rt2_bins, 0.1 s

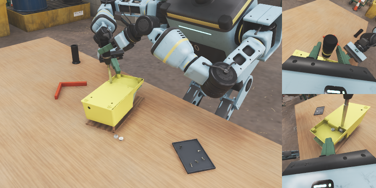R 454 -191 127, 29 83 -48, 95 -32 2, 0. L 542 -157 263, 36 -77 -53, -90 -43 1, 50. Base. Camera 1160 668 656, -61 -61 -51, -71 70 0

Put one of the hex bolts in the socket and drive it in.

0 128 128 128 128 128 128 255 128 128 128 126 129 128 232 128 128 128
